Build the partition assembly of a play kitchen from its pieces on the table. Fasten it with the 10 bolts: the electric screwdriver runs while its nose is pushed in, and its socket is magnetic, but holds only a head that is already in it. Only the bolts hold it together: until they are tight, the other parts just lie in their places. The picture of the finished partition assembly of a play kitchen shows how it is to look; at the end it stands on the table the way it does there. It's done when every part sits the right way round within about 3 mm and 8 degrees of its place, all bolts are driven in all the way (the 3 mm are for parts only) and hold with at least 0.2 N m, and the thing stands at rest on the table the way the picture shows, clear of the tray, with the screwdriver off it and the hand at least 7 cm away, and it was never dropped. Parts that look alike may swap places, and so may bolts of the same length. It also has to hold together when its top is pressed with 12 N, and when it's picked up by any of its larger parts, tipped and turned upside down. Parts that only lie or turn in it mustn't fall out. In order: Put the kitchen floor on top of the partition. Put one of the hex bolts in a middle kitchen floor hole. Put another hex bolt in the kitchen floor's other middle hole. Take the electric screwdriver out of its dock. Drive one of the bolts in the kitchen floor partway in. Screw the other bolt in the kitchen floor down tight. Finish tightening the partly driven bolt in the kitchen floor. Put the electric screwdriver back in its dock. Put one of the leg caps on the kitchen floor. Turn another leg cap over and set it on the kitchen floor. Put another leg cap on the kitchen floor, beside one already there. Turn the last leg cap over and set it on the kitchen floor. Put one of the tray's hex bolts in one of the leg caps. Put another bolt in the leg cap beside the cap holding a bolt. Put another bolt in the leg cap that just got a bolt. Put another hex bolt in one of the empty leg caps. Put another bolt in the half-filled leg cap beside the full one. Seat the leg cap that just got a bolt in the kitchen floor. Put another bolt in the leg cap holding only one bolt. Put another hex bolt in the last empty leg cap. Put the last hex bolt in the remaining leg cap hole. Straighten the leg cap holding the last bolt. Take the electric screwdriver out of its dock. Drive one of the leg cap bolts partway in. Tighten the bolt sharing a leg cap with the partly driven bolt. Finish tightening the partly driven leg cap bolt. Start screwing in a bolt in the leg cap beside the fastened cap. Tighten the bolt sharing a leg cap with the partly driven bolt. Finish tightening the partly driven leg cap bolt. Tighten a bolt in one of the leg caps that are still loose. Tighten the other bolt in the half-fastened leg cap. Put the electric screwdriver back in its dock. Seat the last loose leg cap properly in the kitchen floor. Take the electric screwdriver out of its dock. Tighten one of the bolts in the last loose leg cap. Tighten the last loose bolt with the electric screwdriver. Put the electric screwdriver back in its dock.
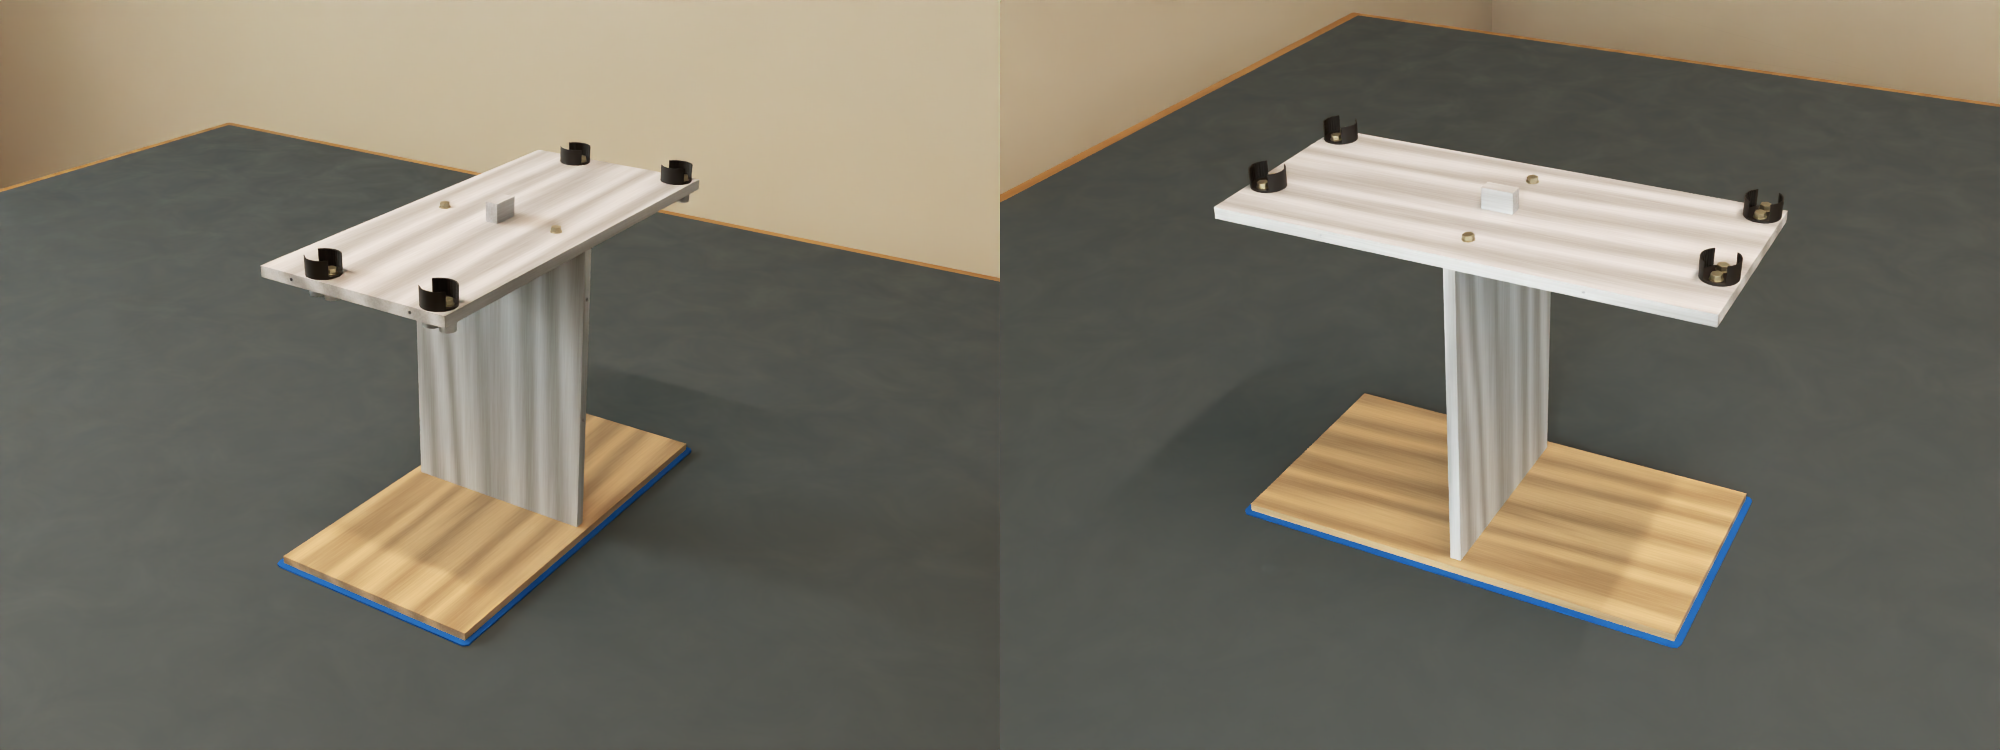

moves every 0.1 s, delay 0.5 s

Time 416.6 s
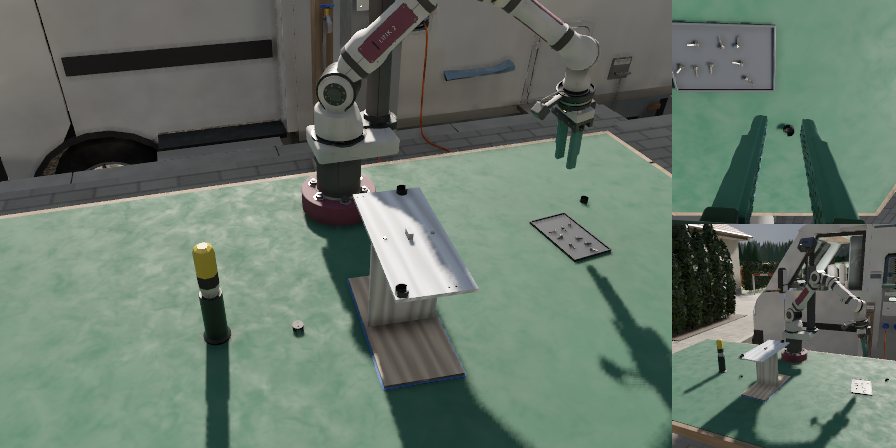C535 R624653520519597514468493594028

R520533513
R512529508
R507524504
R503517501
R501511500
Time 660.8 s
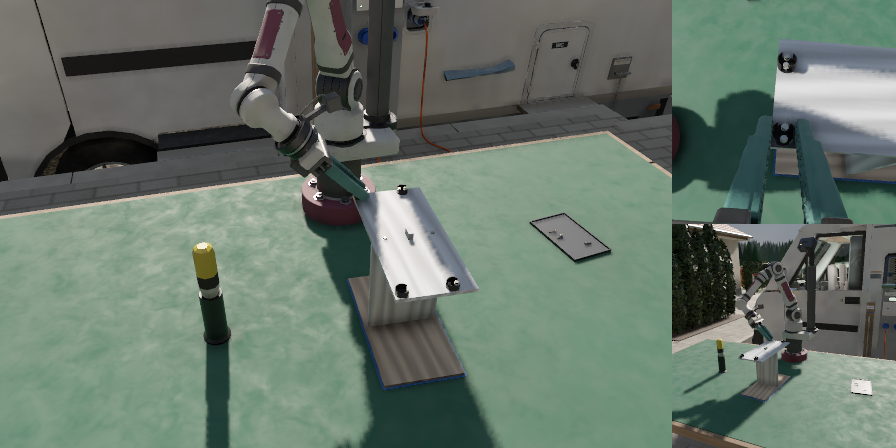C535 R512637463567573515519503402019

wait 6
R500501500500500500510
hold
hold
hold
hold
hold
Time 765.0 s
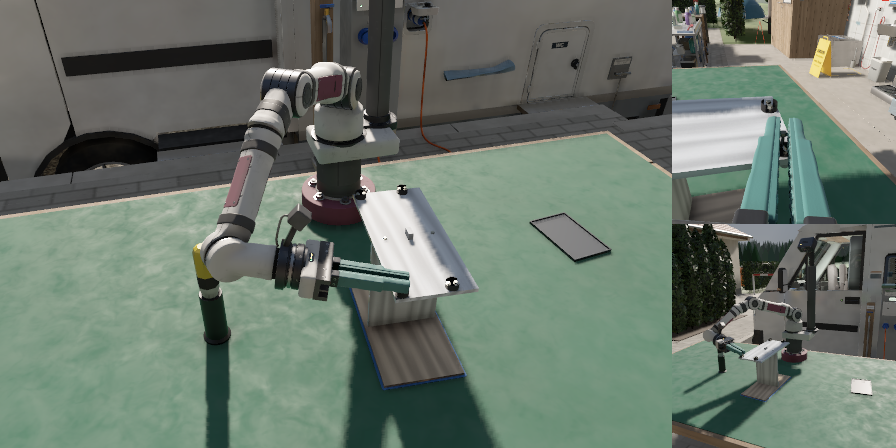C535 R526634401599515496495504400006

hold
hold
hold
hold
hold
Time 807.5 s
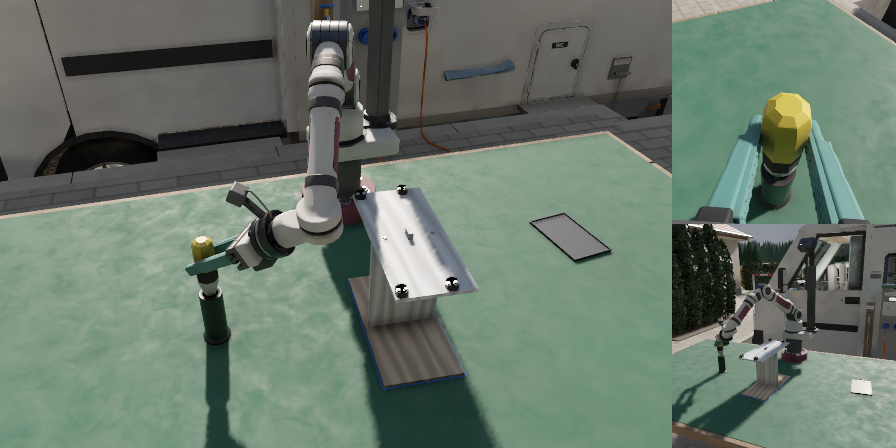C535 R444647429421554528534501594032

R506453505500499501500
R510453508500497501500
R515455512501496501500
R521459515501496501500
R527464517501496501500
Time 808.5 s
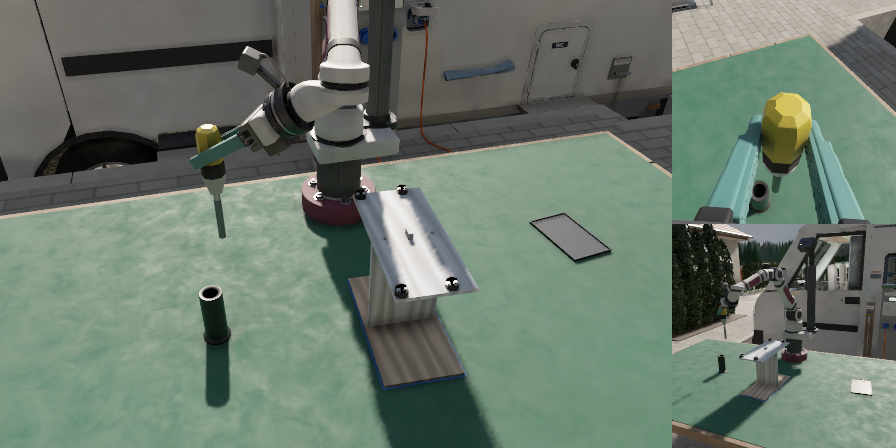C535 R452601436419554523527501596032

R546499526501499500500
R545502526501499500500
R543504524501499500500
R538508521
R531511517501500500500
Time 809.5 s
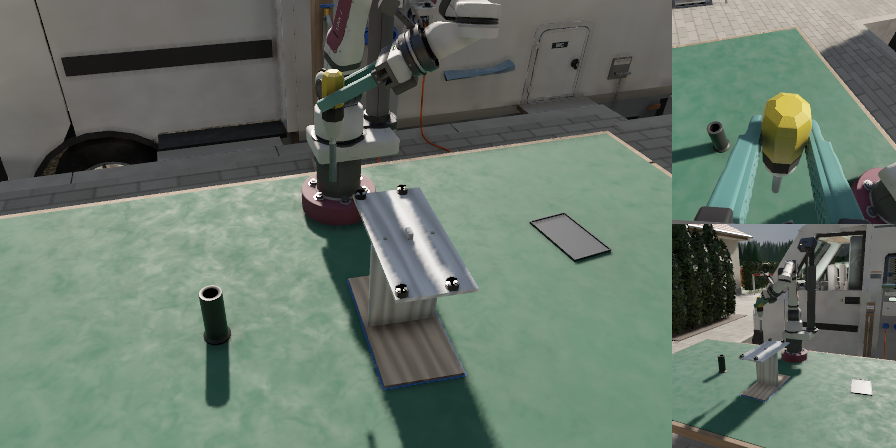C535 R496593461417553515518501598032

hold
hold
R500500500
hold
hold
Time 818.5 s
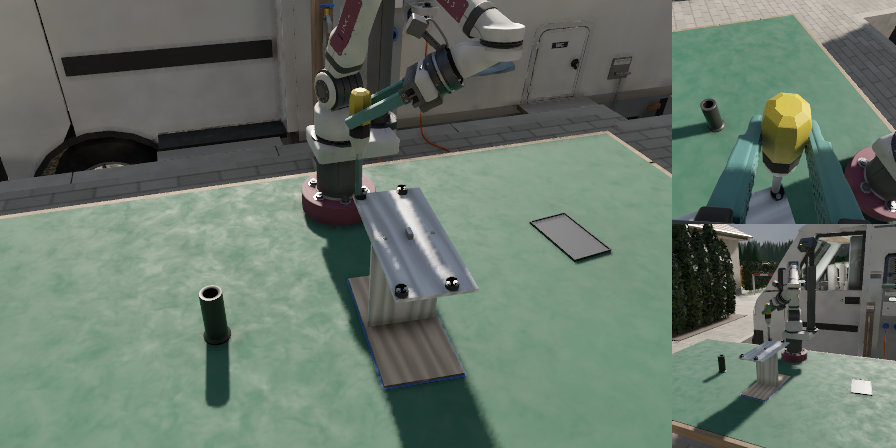C535 R505601463417554515518501598032

R499497500
hold
R500498500
hold
hold
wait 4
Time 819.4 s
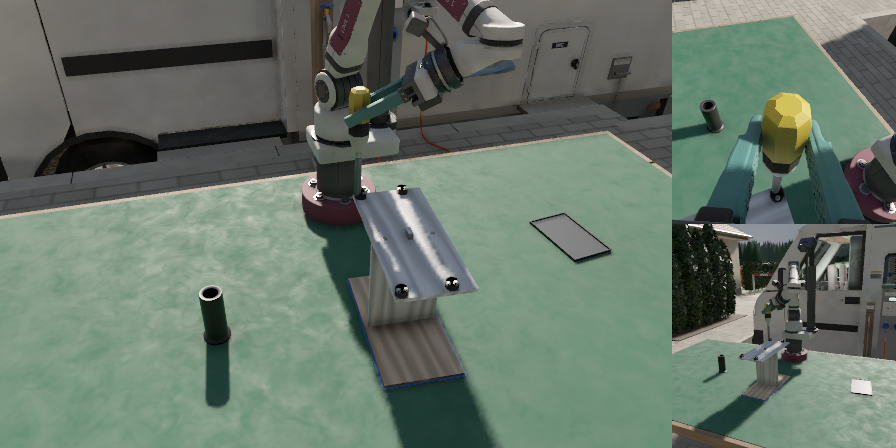C535 R505600464417554515518500598032

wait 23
R500499500
R500498501
R500497501
R500496500
R499494499
R499493500
R498493501500498501500
R496495500500495501500
R495497500500494500500
R497498500500495500500
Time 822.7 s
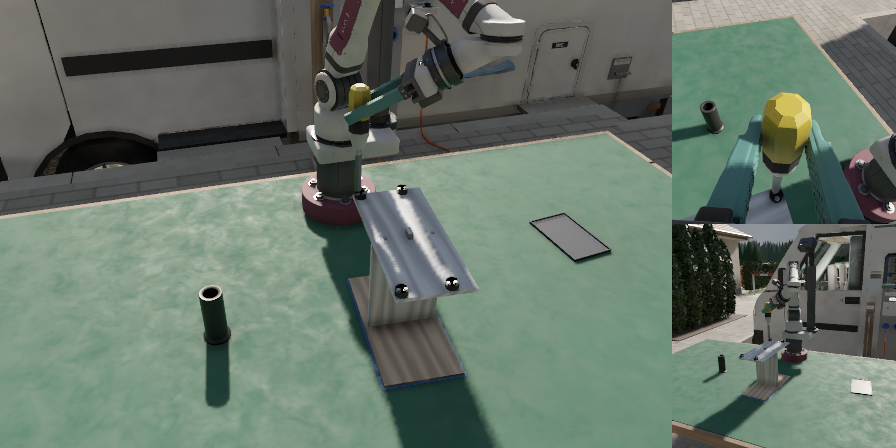C535 R505599464417554515518500598032

R498499501
R499499500500499500500
hold
hold
hold
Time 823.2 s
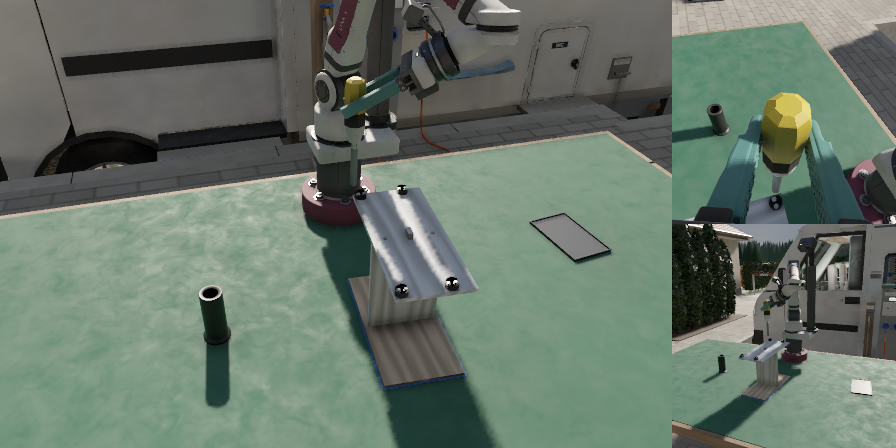C535 R503597464416554509511501599032

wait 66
R500500501
R501501501
R502502501
R503504500
R504504500
R505504500
R504503500
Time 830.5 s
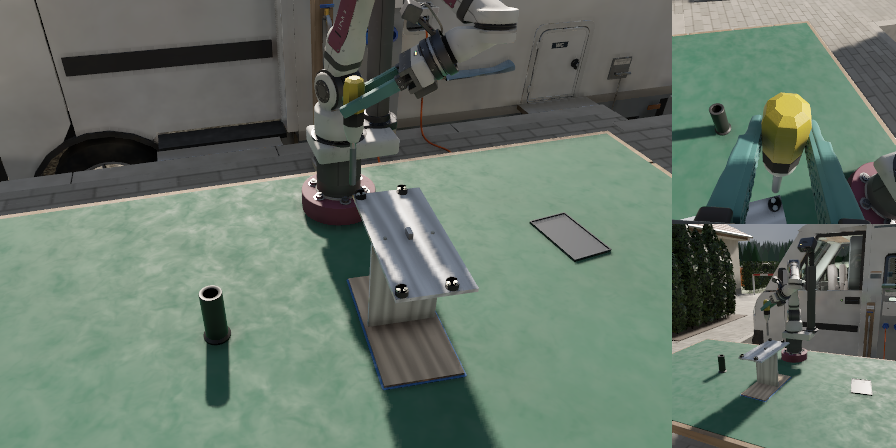C535 R503596464416554508510501600032

R502502500
R501501500
hold
hold
hold
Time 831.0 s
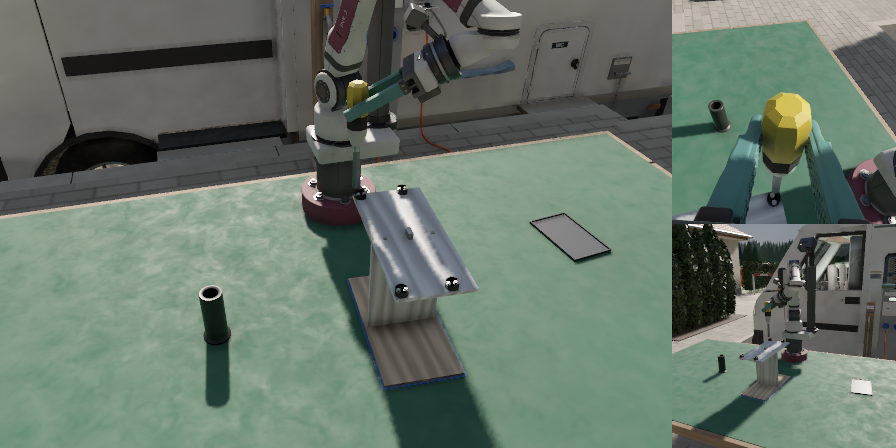C535 R505598464416554508510501600032

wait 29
R503501499
R508502499
R509502499
hold
hold
hold
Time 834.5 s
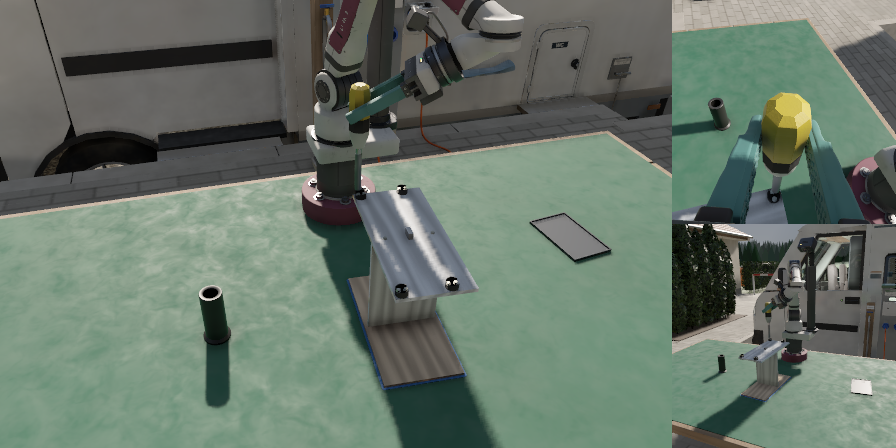C535 R505599464416554508510501600032

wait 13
R500501500
R500502500
hold
hold
hold
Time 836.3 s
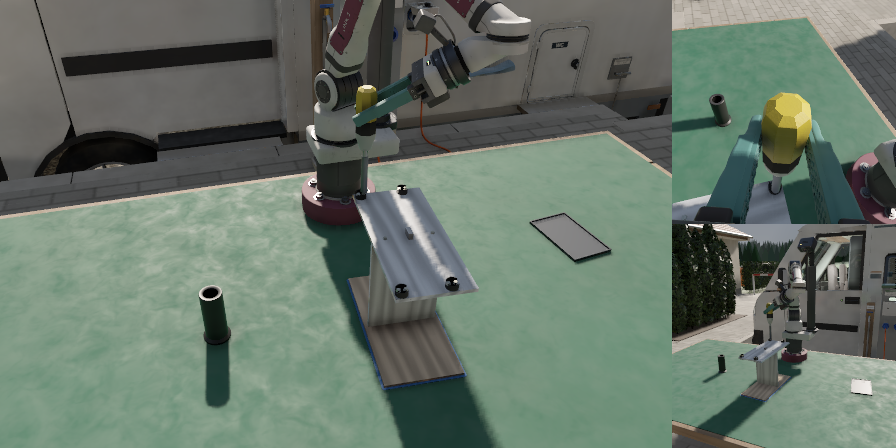C535 R508600464416554508510501600032

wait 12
R500501500
hold
R500501500
hold
hold
hold
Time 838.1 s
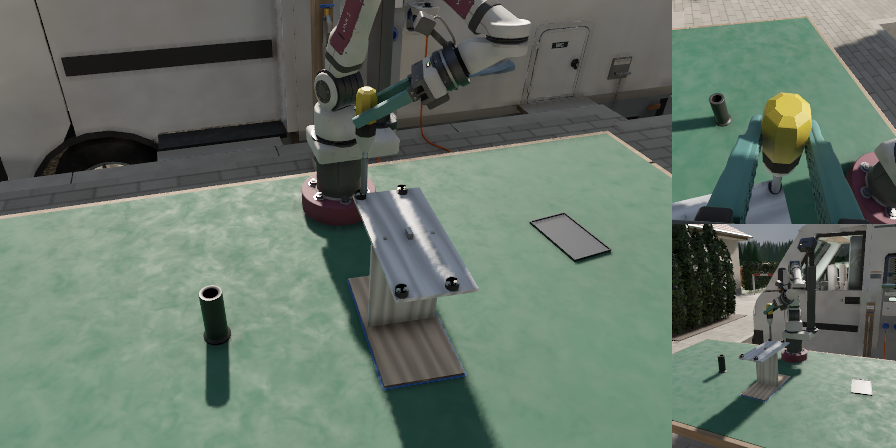C535 R508601464416554508510501600032

hold
hold
hold
hold
hold
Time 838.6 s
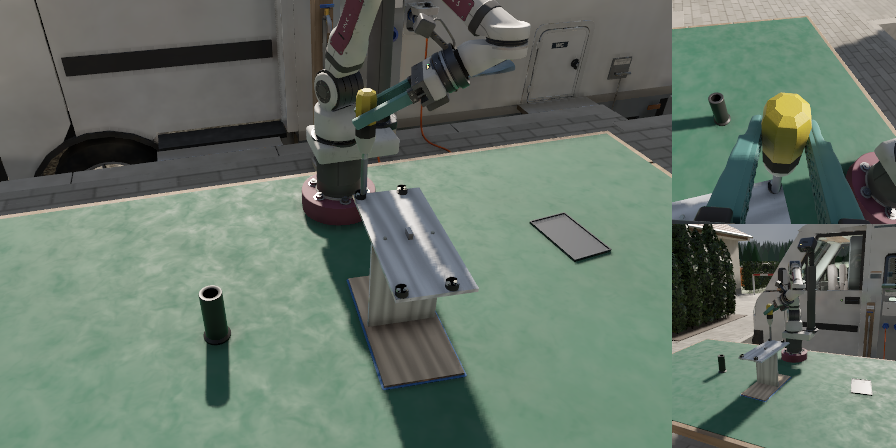C535 R508601464416554508510500600032

hold
hold
hold
hold
hold
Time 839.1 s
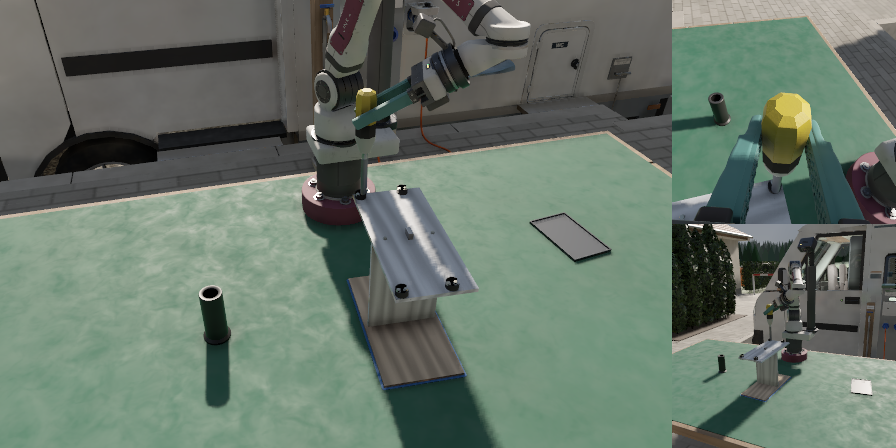C535 R508601464416554508510500600032

R500500500
R500501500
R500502500
R500503500
hold
hold
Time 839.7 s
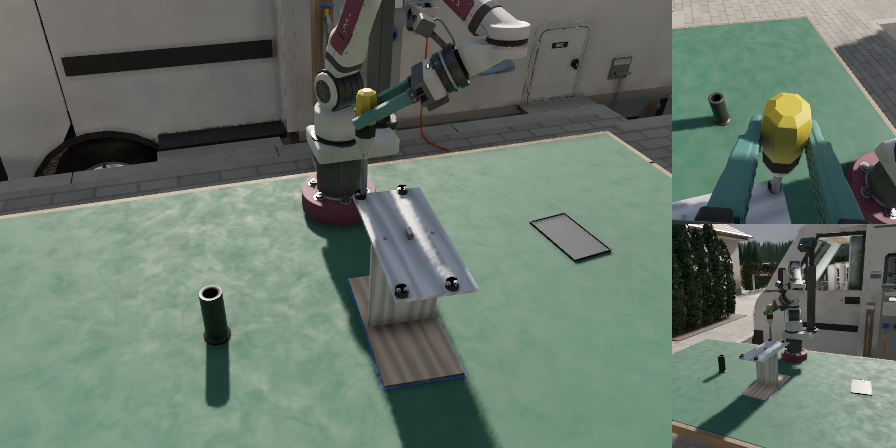C535 R508601464416554508510500600032

R500502500
hold
R500502500
hold
R500502500
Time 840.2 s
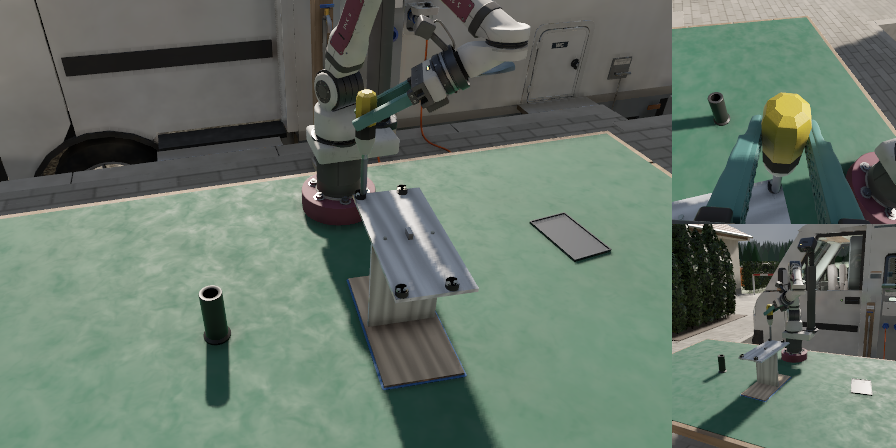C535 R508602464416553508509500600032

hold
hold
hold
hold
hold
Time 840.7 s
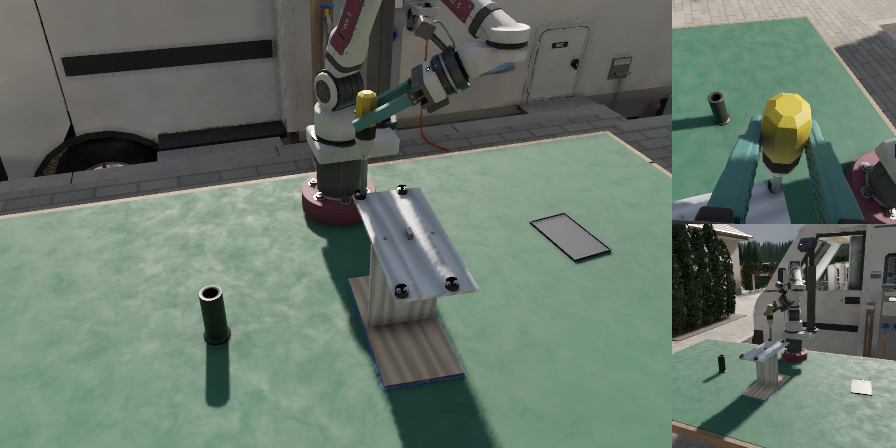C535 R508602464416553508510500600032

hold
hold
hold
hold
hold
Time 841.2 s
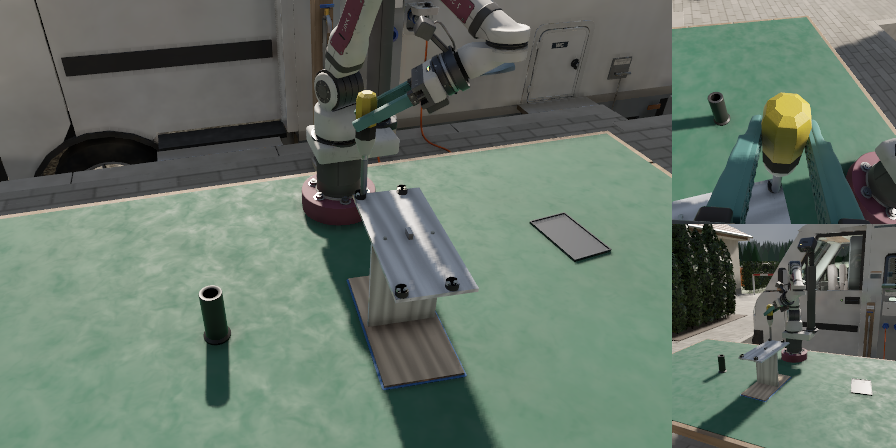C535 R508602464416553508509500600032

hold
hold
hold
R500500500
R499497500
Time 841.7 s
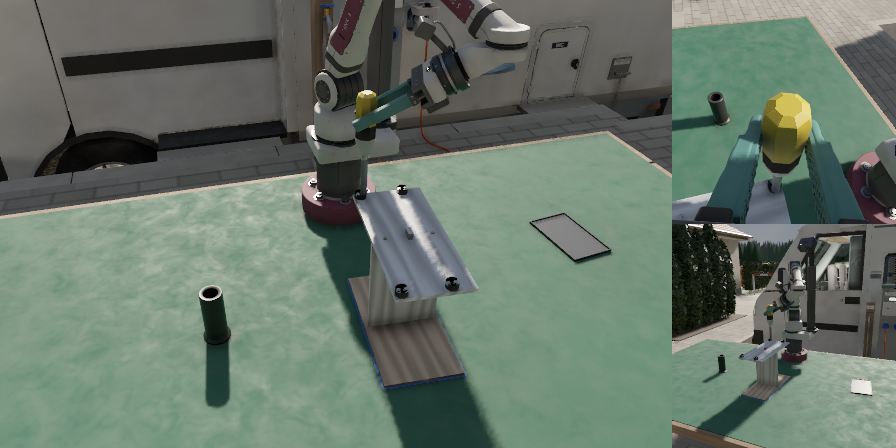C535 R508602464416553508509500600032

R499495500
R500494499
hold
R500498500
hold
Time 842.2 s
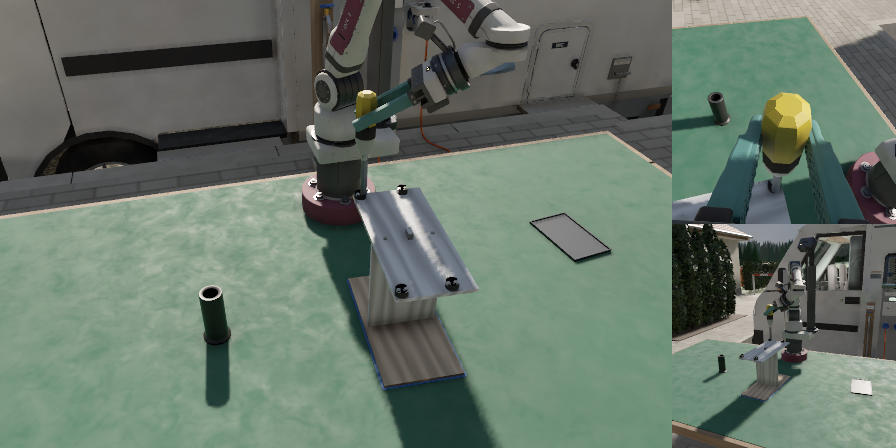C535 R508602464416554508510500600032

hold
hold
hold
hold
hold
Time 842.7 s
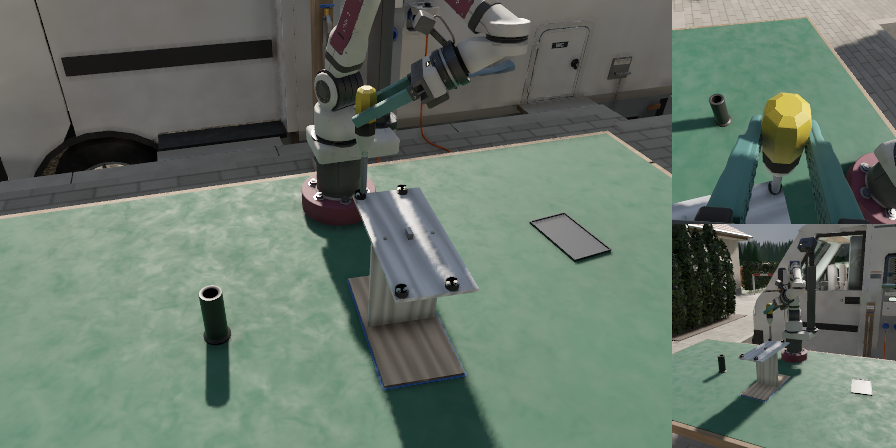C535 R508600464416554508510501600032

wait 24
R500498500
R499497500
R496497500
R493498500
R492499499
R492499499
R494499500
R496499500
hold
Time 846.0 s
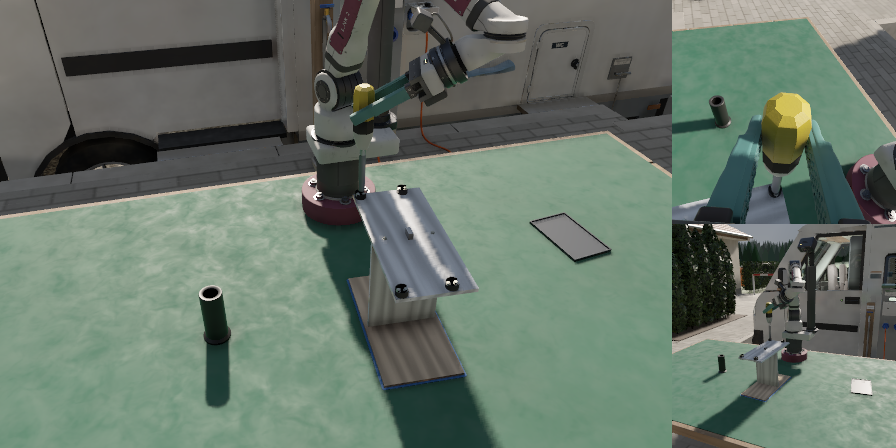C535 R506600464416554508510501600032

R500500500
hold
hold
hold
hold
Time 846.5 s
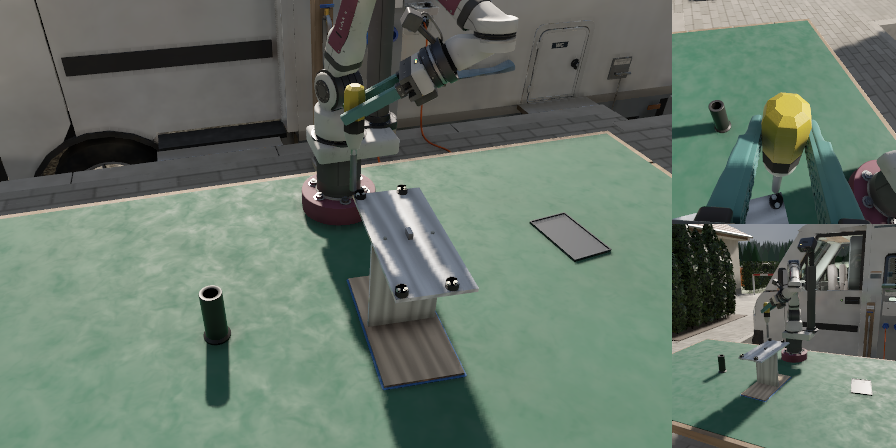C535 R503599463416554508510501600032

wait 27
R501500500
R505501499
R509501499
hold
hold
R500500500
hold
hold
hold
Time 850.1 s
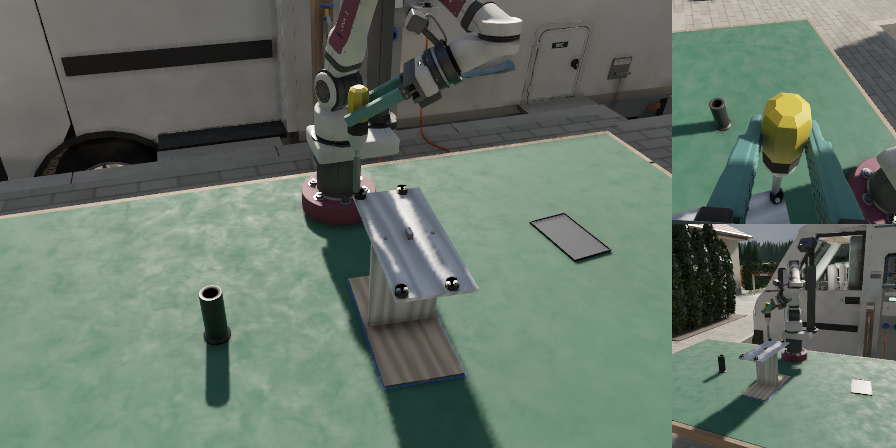C535 R506600463416554508509501600032

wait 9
R500499499
hold
hold
hold
hold
hold
hold
hold
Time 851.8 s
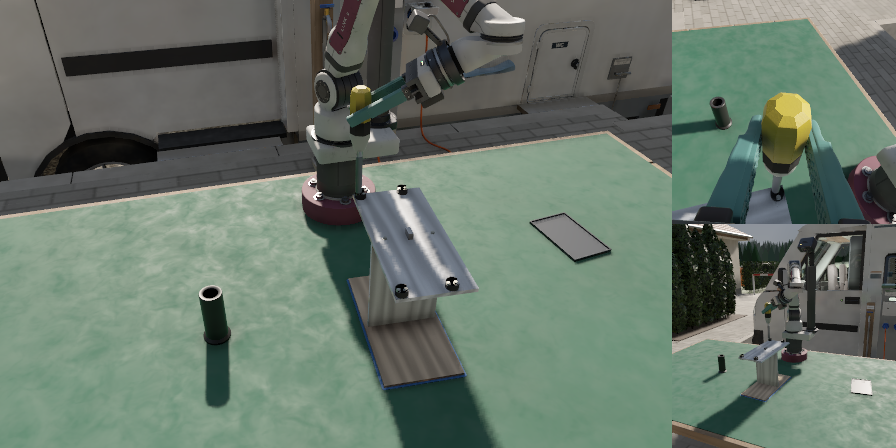C535 R506600463416554508510501600032

hold
hold
hold
hold
hold
hold
hold
hold
R500500500
R500501500
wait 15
R499500500
hold
hold
hold
hold
hold
hold
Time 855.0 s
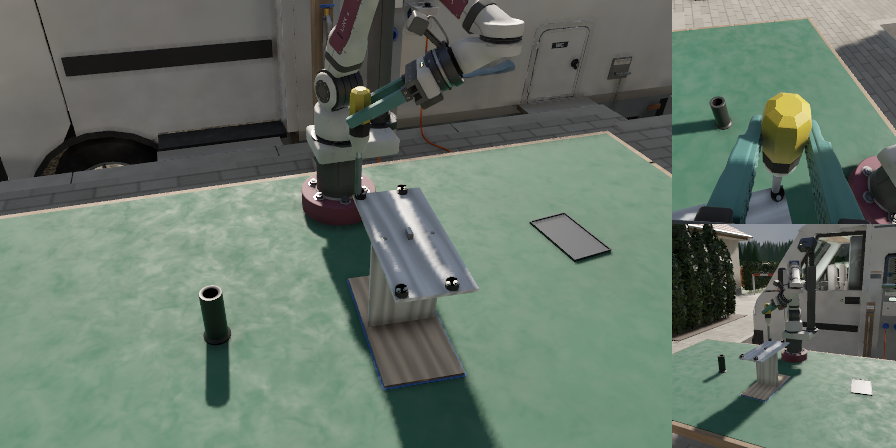C535 R505600463416554508510501600032

hold
hold
hold
hold
hold
hold
hold
hold
R501500500
hold
hold
hold
R500499500
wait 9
R500501500
R500502500
R500502500
hold
hold
hold
hold
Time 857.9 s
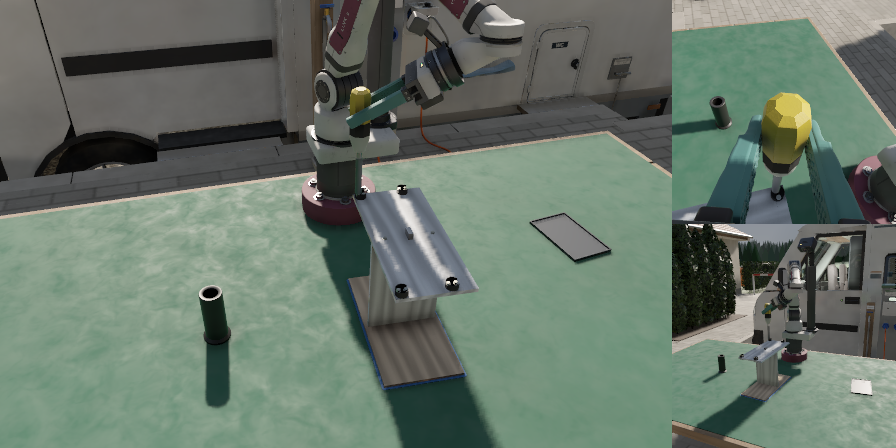C535 R505601463416554508509501600032

hold
hold
hold
hold
hold
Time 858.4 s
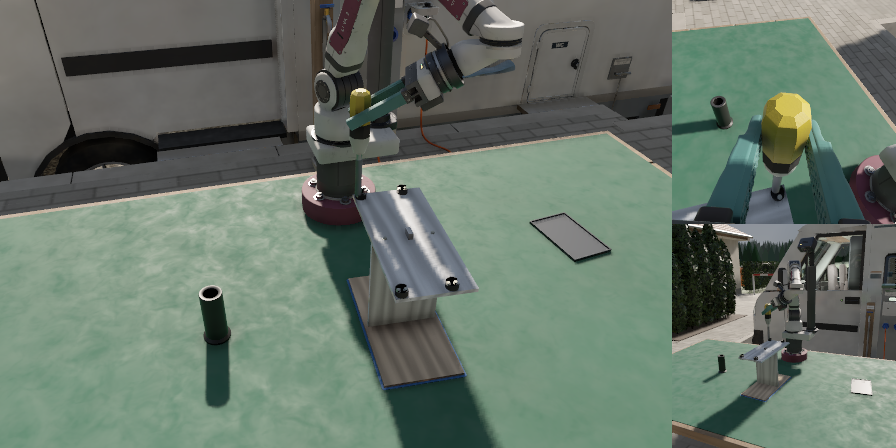C535 R505601463416554507509501600032

hold
hold
hold
hold
hold
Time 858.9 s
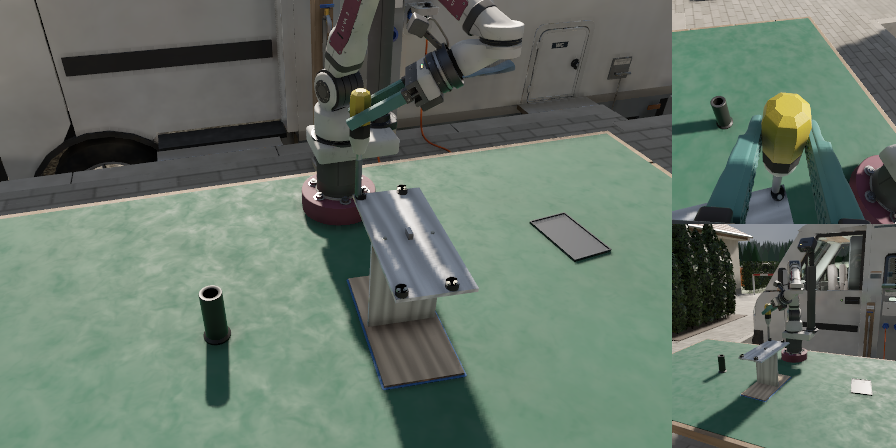C535 R505601463416554507509501600032

hold
hold
hold
hold
hold
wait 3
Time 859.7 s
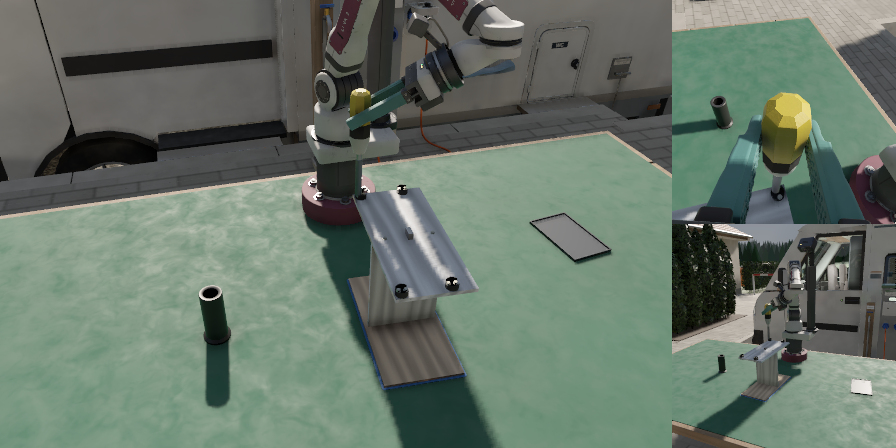C535 R505601463416554507509501600032

hold
hold
hold
hold
hold
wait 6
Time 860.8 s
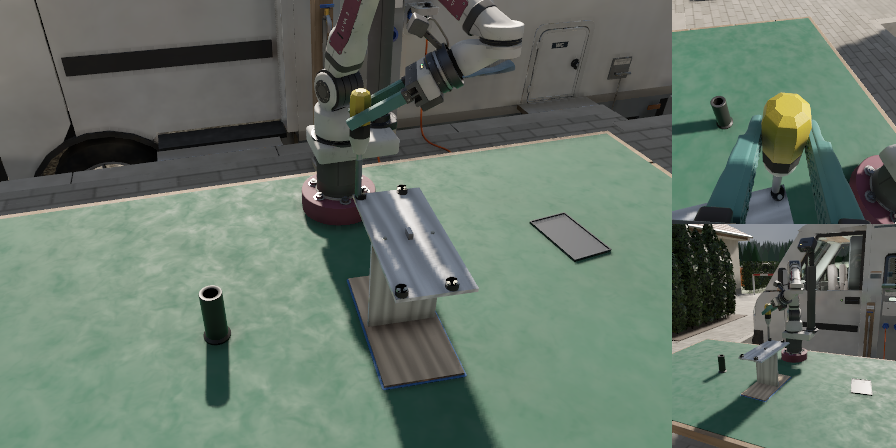C535 R505601463416554507509501600032

R500499501
R500497501
R500497500
hold
hold
R500499500
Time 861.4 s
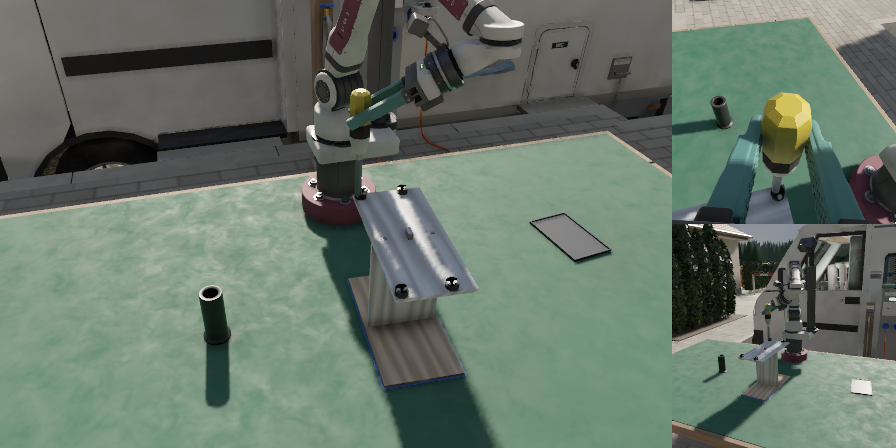C535 R505601463416554507509501600032

hold
hold
hold
hold
hold
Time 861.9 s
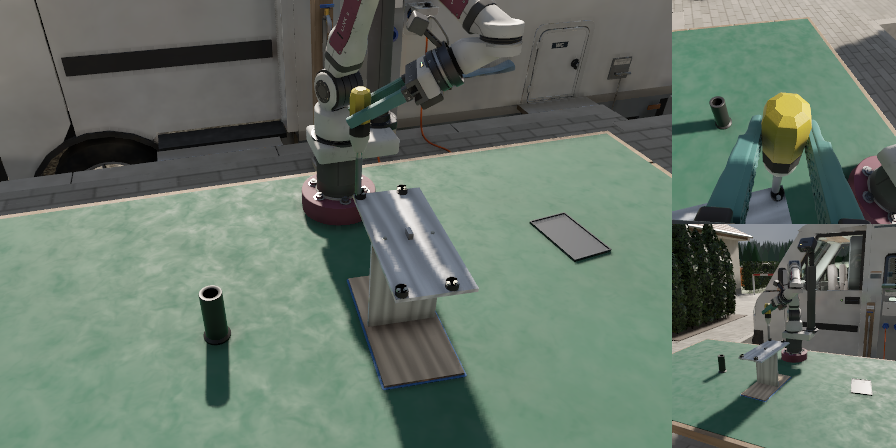C535 R505600463416554508510500600032

hold
hold
hold
hold
hold
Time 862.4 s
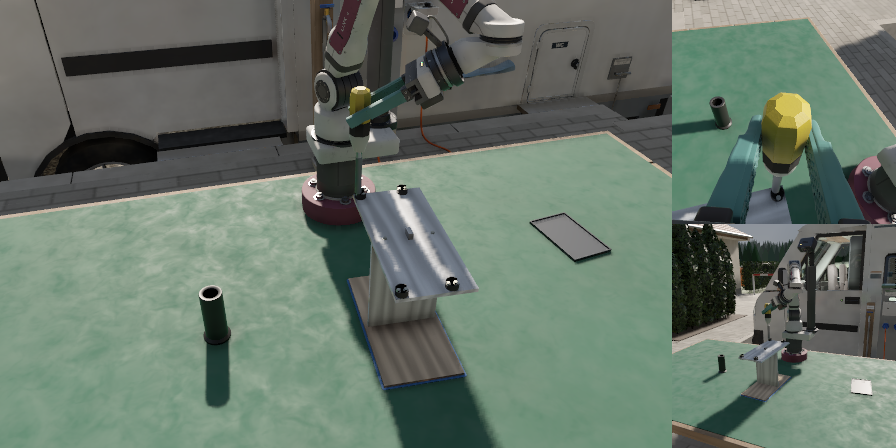C535 R505600463416554508510501600032

hold
hold
hold
hold
hold
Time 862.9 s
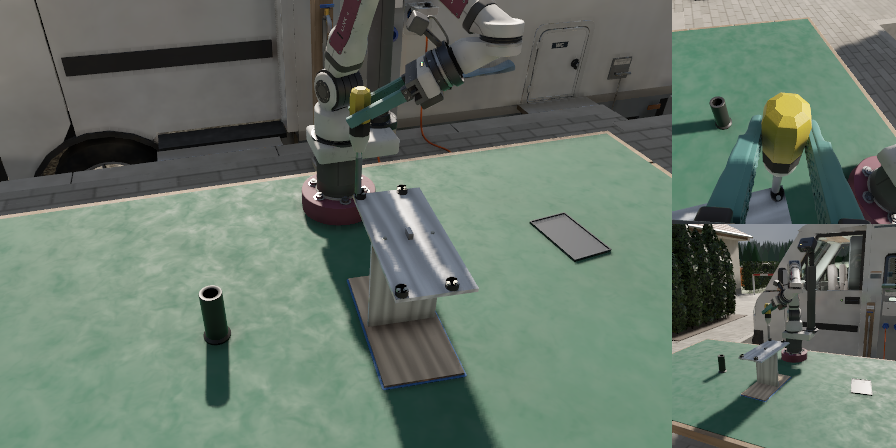C535 R505600463416554508510501600032

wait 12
R500499500
hold
R500497500
R500495499
R500494500
R499493500
R497493501
R495494502
R494496502
R495498502
R497499502
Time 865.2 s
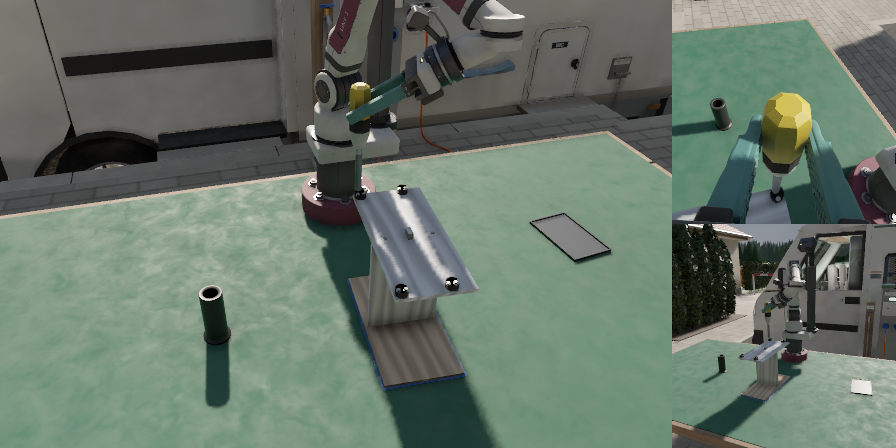C535 R505598463416554508510500600032

hold
hold
hold
hold
hold
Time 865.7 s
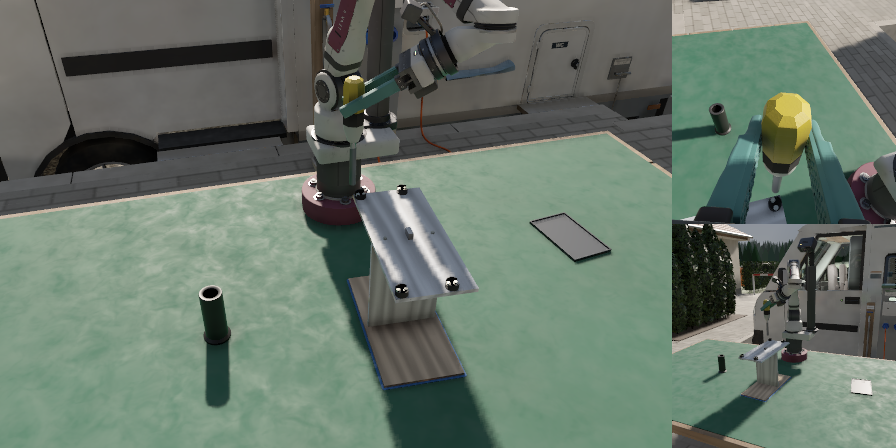C535 R503596464416554508510501600032

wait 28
R502501499
R506505498
R509509497
R507508498
R503505500
R500502500
hold
R500500500
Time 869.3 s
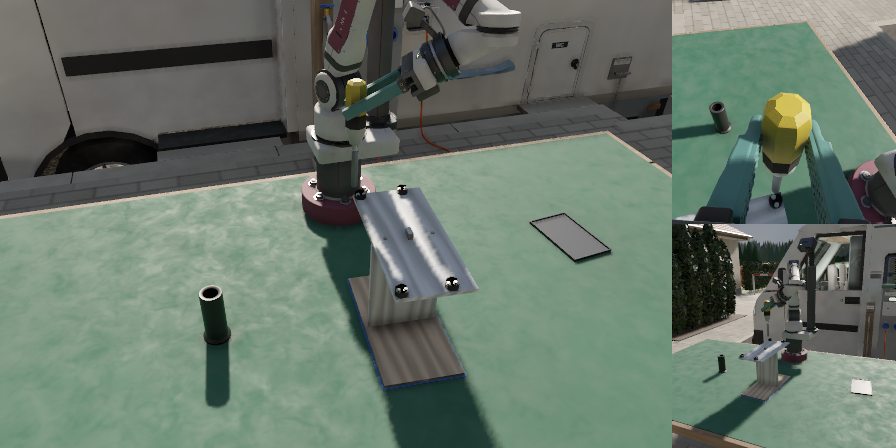C535 R505599463416553508510501600032

hold
hold
hold
hold
hold
hold
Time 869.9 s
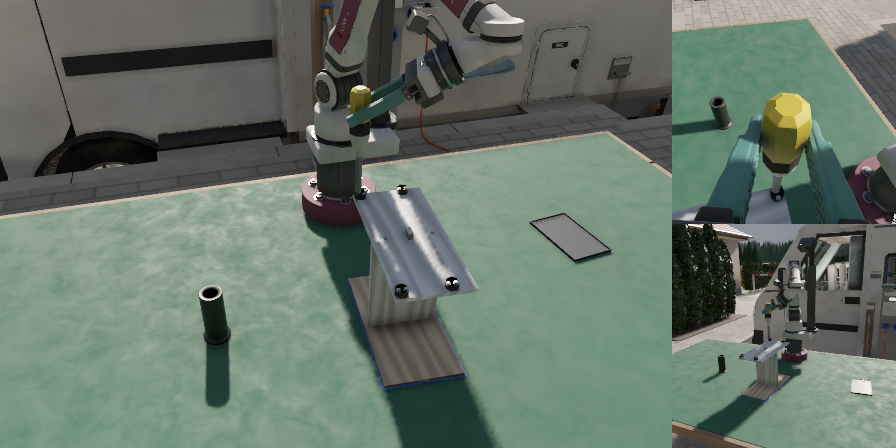C535 R505600463416554508510501600032

hold
hold
hold
hold
R500500500
hold
R500500500
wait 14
R500500499
hold
hold
hold
hold
hold
hold
hold
hold
hold
hold
hold
hold
hold
R500499501
R500498501
hold
hold
hold
hold
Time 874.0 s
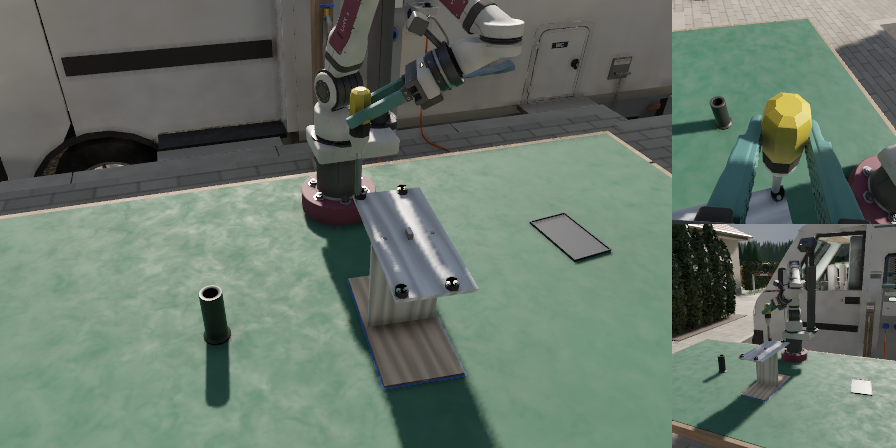C535 R505600463416554508510501600032

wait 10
R501500499
hold
hold
hold
hold
hold
hold
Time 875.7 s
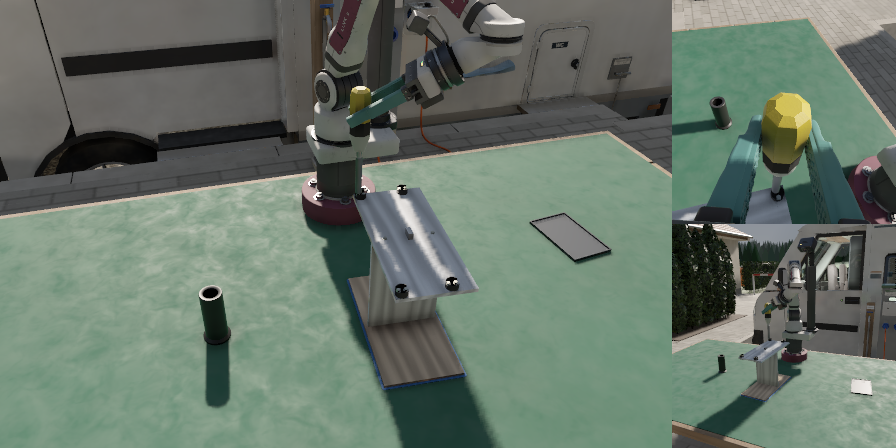C535 R506600463416554508510500600032

hold
hold
hold
hold
hold
hold
R500499500
R500499501
hold
hold
R500499500
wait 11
R500500499
hold
hold
hold
hold
hold
hold
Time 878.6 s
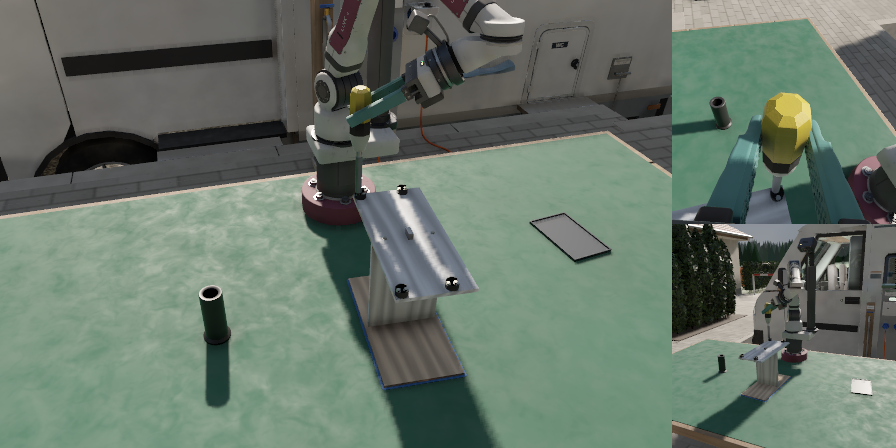C535 R505600463416554508510501600032

hold
hold
hold
hold
hold
hold
hold
R500500500
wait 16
R500500500
hold
hold
hold
hold
hold
hold
hold
hold
hold
hold
hold
hold
hold
R500499501
hold
hold
R500499500
hold
hold
hold
